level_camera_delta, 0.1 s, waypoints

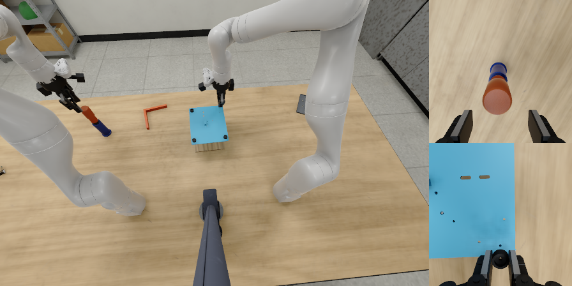R 28 645 570, 0 100 0, -8 0 100, 17. L -575 566 490, 1 100 -1, 48 -1 -88, 58. Camera 807, 0 88 47, 100 0 0

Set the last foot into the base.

R500499500500500501493 L499504500500500501500
